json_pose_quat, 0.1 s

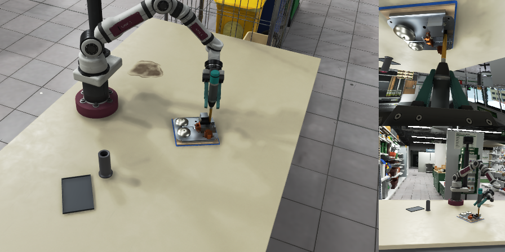R 470 56 886, 29 -77 -57, 94 34 1, 33. Camera 786 -1160 1820, -24 73 -64, 93 36 7
{"arm": {"position": [0.470, 0.056, 0.886], "rotation": [0.382, 0.509, 0.725, -0.263], "gripper": 0.033}}

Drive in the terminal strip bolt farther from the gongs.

{"arm": {"position": [0.470, 0.056, 0.883], "rotation": [0.379, 0.514, 0.723, -0.265], "gripper": 0.000}}
